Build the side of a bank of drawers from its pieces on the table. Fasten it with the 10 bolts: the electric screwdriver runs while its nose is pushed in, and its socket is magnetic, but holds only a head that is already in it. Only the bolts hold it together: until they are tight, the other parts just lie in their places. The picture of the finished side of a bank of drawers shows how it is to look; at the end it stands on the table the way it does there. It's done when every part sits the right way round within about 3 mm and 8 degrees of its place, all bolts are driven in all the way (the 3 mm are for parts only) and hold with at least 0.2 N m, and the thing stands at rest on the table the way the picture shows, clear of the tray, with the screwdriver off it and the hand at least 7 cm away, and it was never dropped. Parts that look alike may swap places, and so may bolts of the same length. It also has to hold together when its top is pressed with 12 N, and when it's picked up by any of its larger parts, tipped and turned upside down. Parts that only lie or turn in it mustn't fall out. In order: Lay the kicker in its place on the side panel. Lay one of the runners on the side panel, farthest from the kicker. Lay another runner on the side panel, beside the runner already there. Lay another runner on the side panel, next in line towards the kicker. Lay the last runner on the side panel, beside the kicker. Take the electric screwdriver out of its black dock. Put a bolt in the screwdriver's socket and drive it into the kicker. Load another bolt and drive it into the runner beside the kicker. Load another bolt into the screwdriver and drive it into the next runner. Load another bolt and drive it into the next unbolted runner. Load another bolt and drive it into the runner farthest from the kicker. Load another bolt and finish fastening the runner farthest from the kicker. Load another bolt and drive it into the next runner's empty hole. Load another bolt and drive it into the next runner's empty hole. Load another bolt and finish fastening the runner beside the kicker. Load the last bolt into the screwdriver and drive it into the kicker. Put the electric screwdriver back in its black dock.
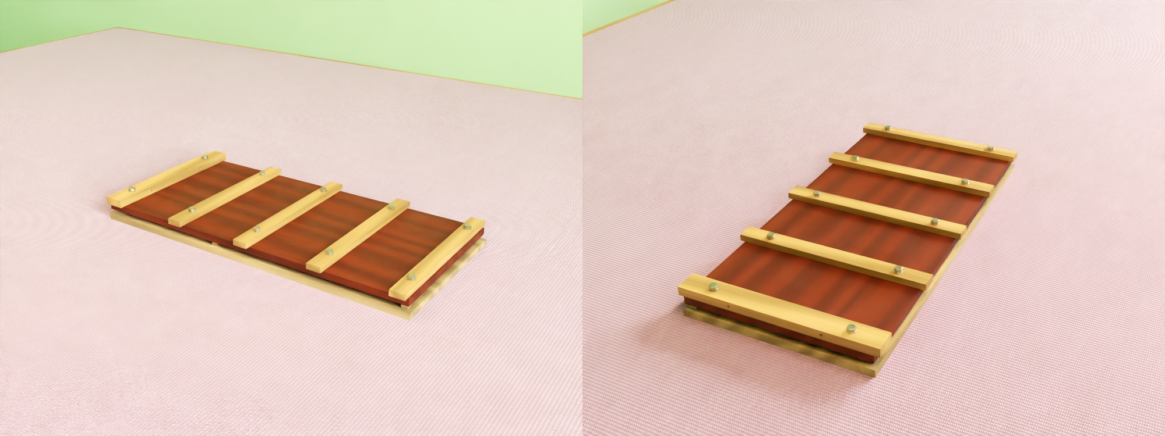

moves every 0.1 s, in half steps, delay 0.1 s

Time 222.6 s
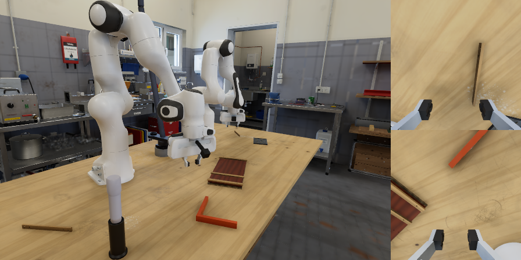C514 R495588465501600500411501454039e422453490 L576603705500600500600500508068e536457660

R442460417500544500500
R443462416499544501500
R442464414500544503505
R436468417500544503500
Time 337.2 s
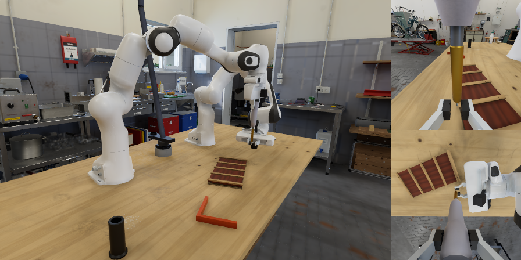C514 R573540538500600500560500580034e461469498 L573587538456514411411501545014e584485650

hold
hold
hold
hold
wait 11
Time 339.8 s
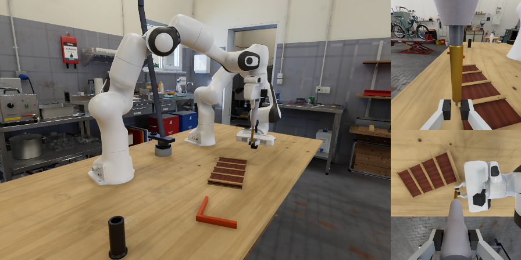C514 R573540538500600500560500580034e461469498 L573587538456514411411501545014e584485650

hold
hold
hold
hold
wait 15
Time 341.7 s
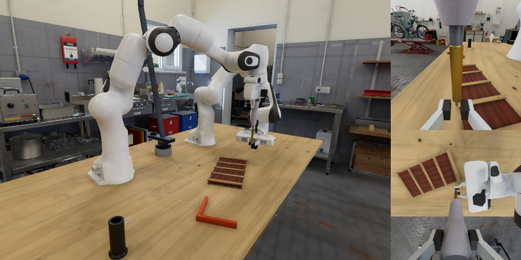C514 R573540538500600500560500580034e461469498 L573587538456514411411501545014e584485650

hold
hold
hold
hold
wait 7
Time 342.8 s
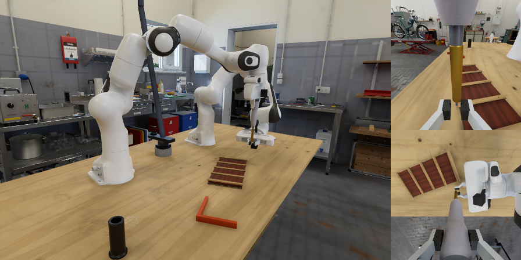C514 R573540538500600500560500580034e461469498 L573587538456514411411501545014e584485650

hold
hold
hold
hold
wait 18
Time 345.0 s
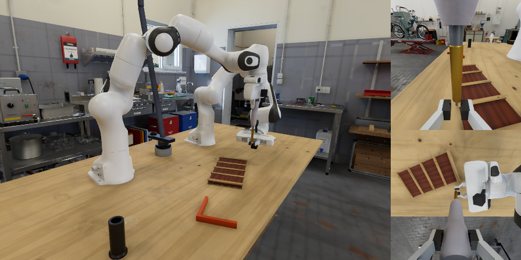C514 R573540538500600500560500580034e461469498 L573587538456514411411501545014e584485650

hold
hold
hold
hold
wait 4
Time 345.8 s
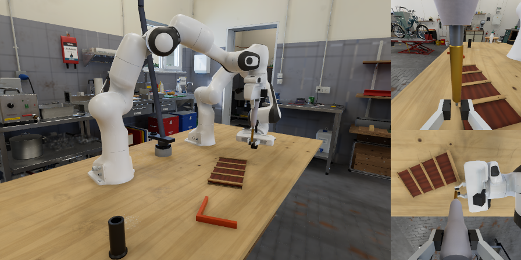C514 R573540538500600500560500580034e461469498 L573587538456514411411501545014e584485650

hold
hold
hold
hold
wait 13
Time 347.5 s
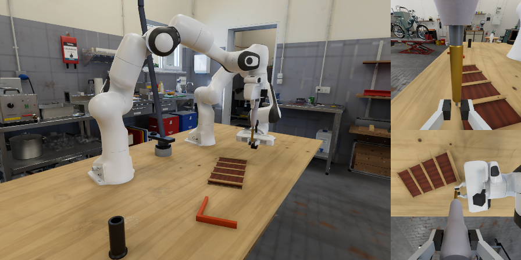C514 R573540538500600500560500580034e461469498 L573587538456514411411501545014e584485650

hold
hold
hold
hold
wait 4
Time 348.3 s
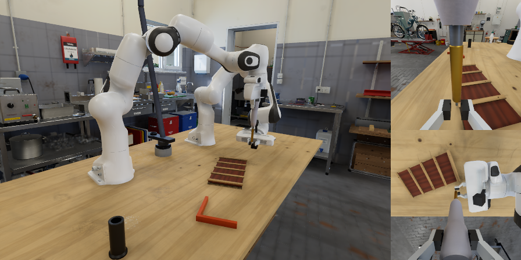C514 R573540538500600500560500580034e461469498 L573587538456514411411501545014e584485650

hold
hold
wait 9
R499498499 L501500504
R497500497 L504498510
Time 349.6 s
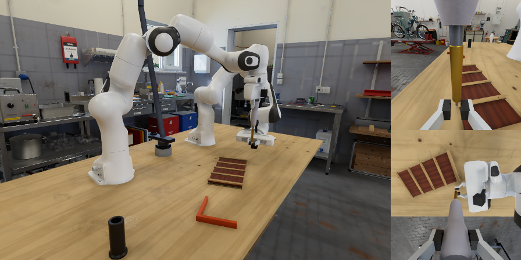C514 R573540538500600500560500580034e461469498 L573587538456514411411501545014e584485650

R492502497 L511496523501502496500
R480504500 L517494534503502492500
R462506509 L525492548504504482500
R445510523 L530492563505506473500
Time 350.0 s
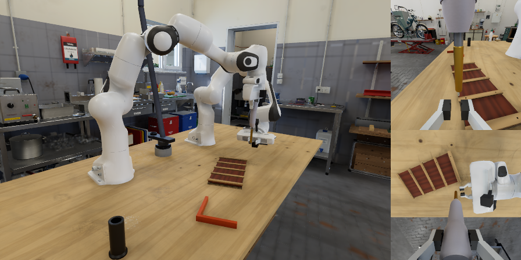C514 R571541538500600501560500580034e459468498 L575587542456516412411503545014e581482652

R429514536 L537494578506510460500e436442509
R419520543 L541498588509514452500
R416524546 L546498595512520444500
R420524544 L544500602513524437500
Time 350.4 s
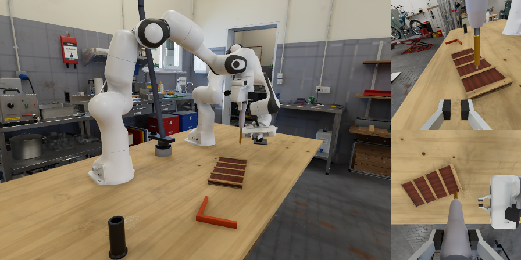C514 R557544545501600501560499580034e449462500 L583586558457532416418524552014e568470653

R433528537 L544504602513528437500
R449536528 L545508601516532439497
R467542515 L547510600518536441500
R487542507 L548514601519538442507
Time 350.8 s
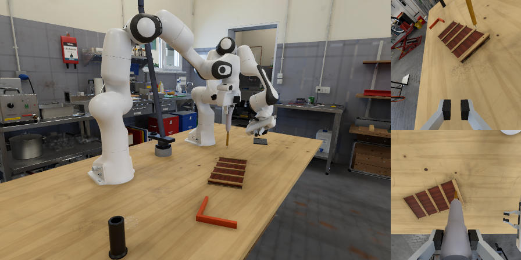C514 R542551553500600500560499580034e441459503 L593586580462559428448550569014e550459644

R497536503 L547520600520540446500
R499524501 L546526598522544451500
R499508501 L546530598523548452500
L544532600526550455500e511504526
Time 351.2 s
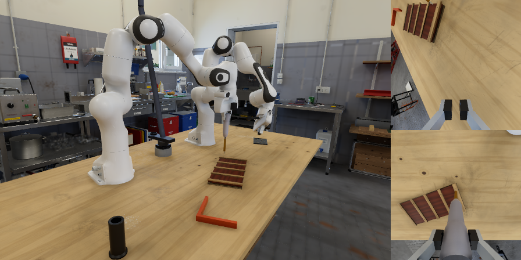C514 R541559554500600500560500580034e444460503 L603590601472581448493552585011e544457640

L544534600527552459503
L546538598529552461500
L544542591529552466495
L540544581527550471500
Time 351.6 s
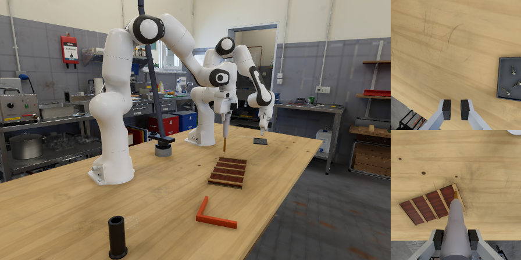C514 R540559554500600500560500580034e444460503 L612598623484595473540531586014e548458647

L535544570524542476500
L529542558521534482500
L522538543517526486500
L515532527511518492500
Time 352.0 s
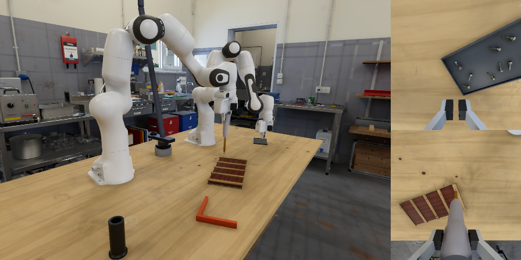C514 R540559554500600500560500580034e444460503 L620607638496600494569507572007e557463654

L507524513506508494500
L501516504503502497500
L499508499
hold
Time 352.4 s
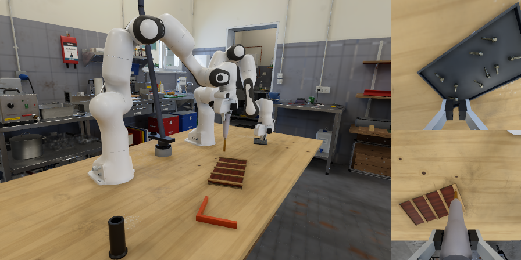C514 R540559554500600500560500580034e444460503 L622612642500600500575500566007e563467654

hold
L501500501
hold
hold
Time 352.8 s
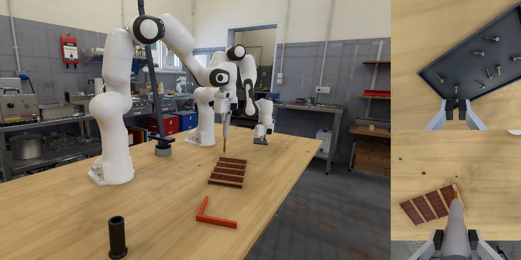C514 R540559554500600500560500580034e444460503 L622612642500600500575500566007e563467654

hold
hold
hold
hold
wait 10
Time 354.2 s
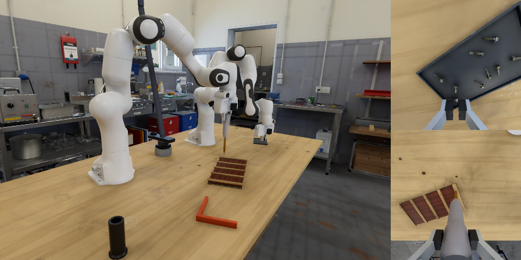C514 R540559554500600500560500580034e444460503 L622612642500600500575500566007e563467654

hold
hold
hold
hold
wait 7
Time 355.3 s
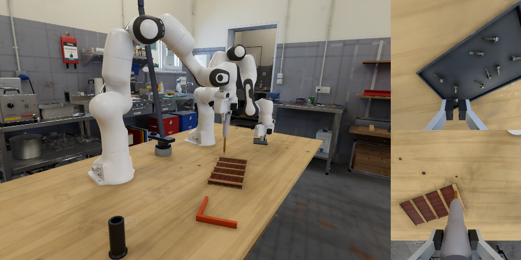C514 R540559554500600500560500580034e444460503 L622612642500600500575500566007e563467654

hold
hold
hold
hold
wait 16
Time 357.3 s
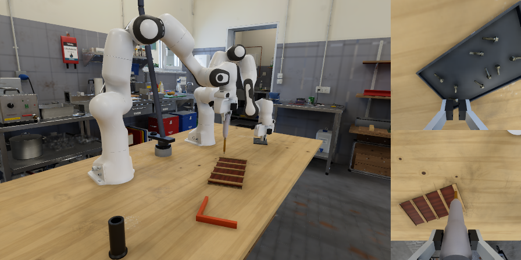C514 R540559554500600500560500580034e444460503 L622612642500600500575500566007e563467654

hold
hold
hold
hold
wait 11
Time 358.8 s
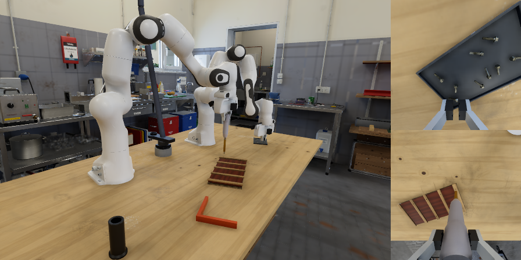C514 R540559554500600500560500580034e444460503 L622612642500600500575500566007e563467654

hold
hold
hold
hold
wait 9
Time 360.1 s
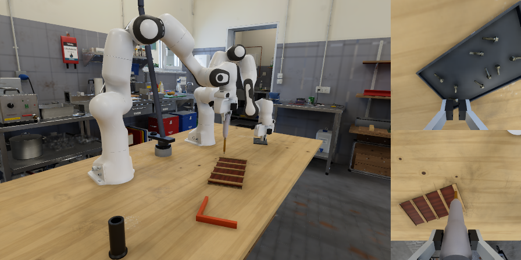C514 R540559554500600500560500580034e444460503 L622612642500600500575500566007e563467654

R500502500 L499504499500502500500
R497510500 L497512500500506500500
R496518501 L497516500500506500500
R496520501 L499516501500506500500
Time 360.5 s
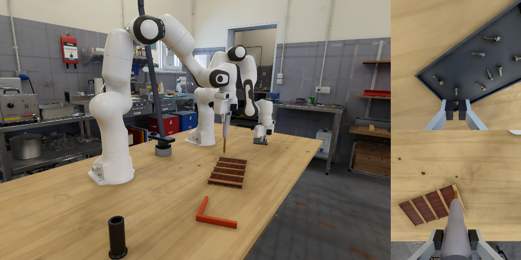C514 R540561554500600500560500580034e444460503 L621614642500600500577500564007e564468654

R499516501 L500514500
R500512500 L499512501
R500510500 L497508500
R500510500 L499506501
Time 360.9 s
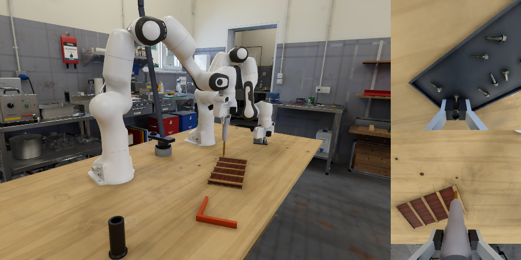C514 R540565554500600500560500580034e446460503 L621617642500600500578500562007e567470654

R500510500 L500504500
R500508500 L500504500
R500506500
hold
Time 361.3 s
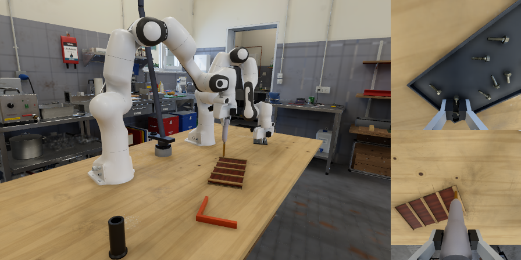C514 R540566554500600500560500580034e447461503 L621617642500600500578500563007e568470654

hold
L500502500500500500493
hold
R500498500 L500500500500500500504
hold
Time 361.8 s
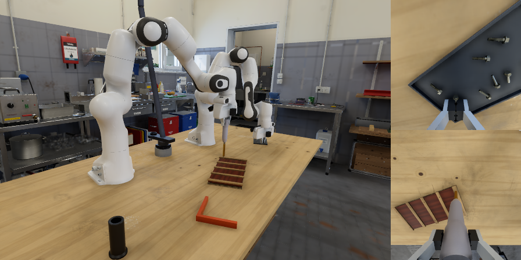C514 R540566554500600500560500580034e447461503 L621617643500600500578500563001e567470654

hold
hold
hold
hold
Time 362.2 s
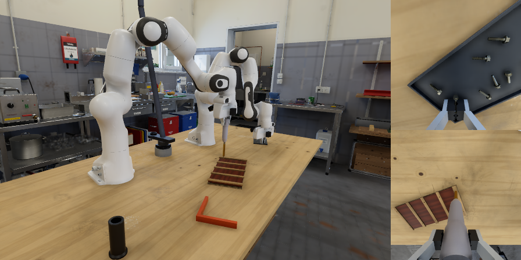C514 R540566554500600500560500580034e447461503 L621617642500600500578500563003e568470654

hold
hold
hold
hold
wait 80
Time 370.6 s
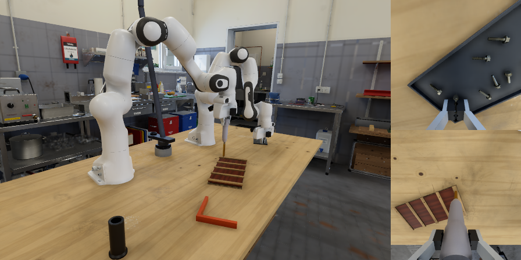C514 R540566554500600500560500580034e447461503 L621617642500600500578500563003e568470654

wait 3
R500502500
R500504500
R500506500
L500498500500500500505
R501506499500502500500
L500500500500500500495
hold
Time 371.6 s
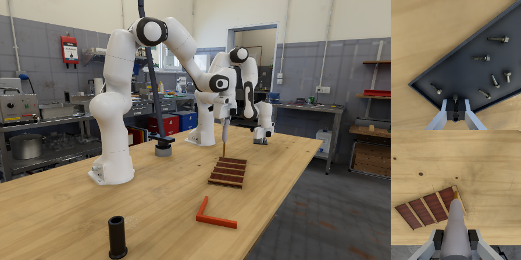C514 R540566554500600500560500580034e447461503 L621617642500600500578500562006e567470654

R500504500
hold
hold
hold
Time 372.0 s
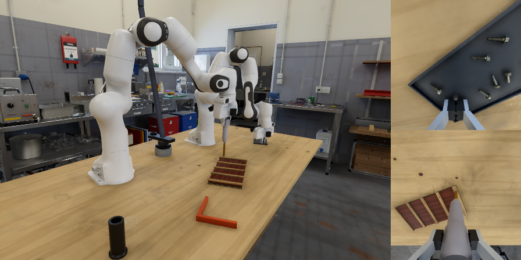C514 R540566554500600500560500580034e447461503 L621617642500600500578500562002e567470654

hold
hold
hold
hold
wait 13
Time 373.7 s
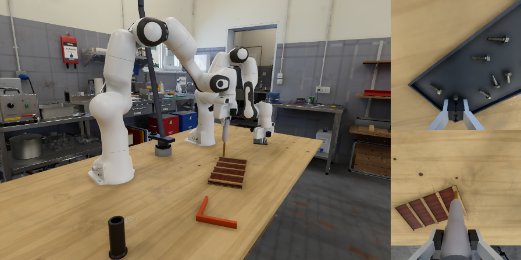C514 R540566554500600500560500580034e447461503 L621617642500600500578500562002e567470654

hold
hold
hold
hold
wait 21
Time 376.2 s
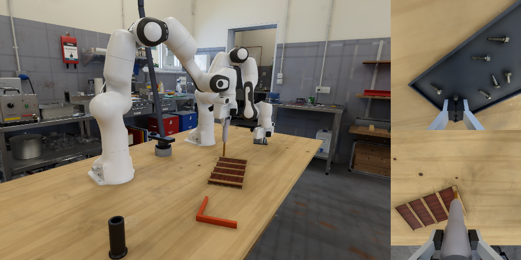C514 R540566554500600500560500580034e447461503 L621617642500600500578500562002e567470654

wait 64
R500500500
R500496500
R500494500
hold
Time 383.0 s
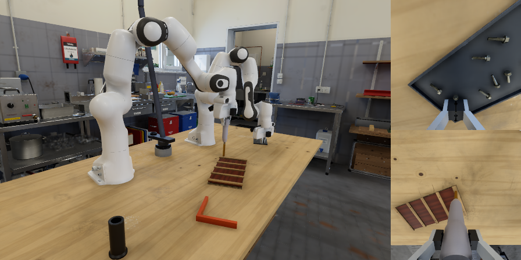C514 R540566554500600500560500580034e447461503 L621617642500600500578500562002e567470654

R501498499
R500500500
R500502500
R500504500
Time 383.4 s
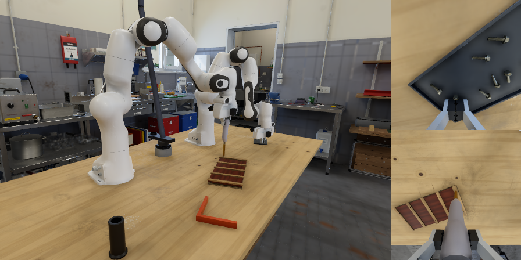C514 R540566554500600500560500580034e447461503 L621617642500600500578500562002e567470654

R501506499
hold
R500506500
hold
hold
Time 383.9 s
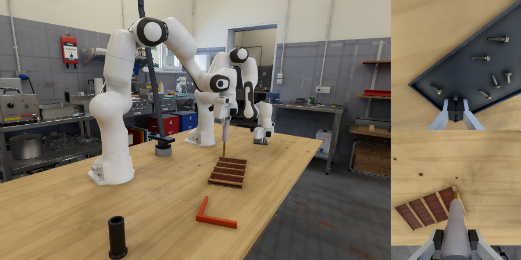C514 R540566554499600500560500580034e447461503 L621617642500600500578500562002e567470654

hold
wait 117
R499508499
R499510499
R499514499
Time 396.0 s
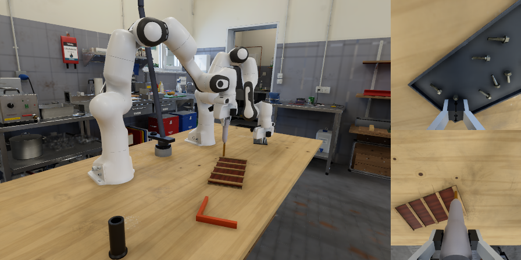C514 R540566554500600500560500580034e447461503 L621617642500600500578500562002e567470654

R497516497
R497516497
hold
R499514499
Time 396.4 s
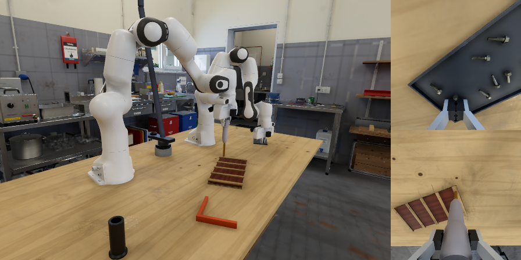C514 R540567554500600501560500580034e447461503 L621617642500600500578500562002e567470654

hold
R499514499
hold
R499514499
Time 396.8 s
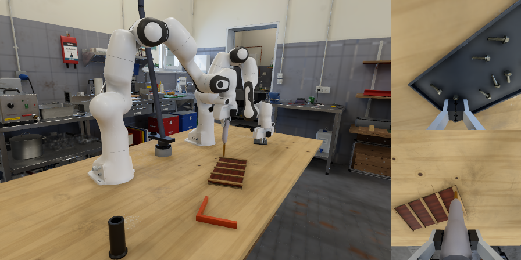C514 R540567554500600500560500580034e448461503 L621617642500600500578500562002e567470654

hold
hold
R499514499
hold
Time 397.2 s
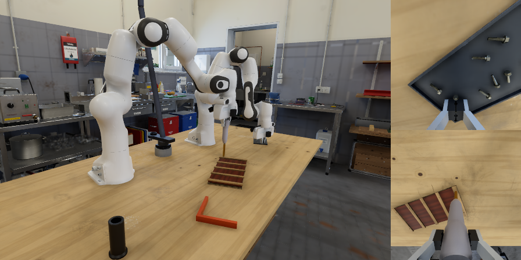C514 R540567554499600500560500580034e448461503 L621617642500600500578500562002e567470654

hold
R497514497
hold
hold
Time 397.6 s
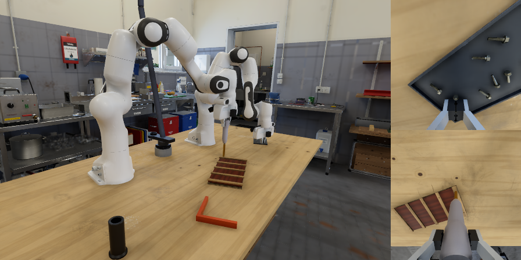C514 R540567554500600501560500580034e448461503 L621617642500600500578500562002e567470654

hold
R499514499
hold
R497514500
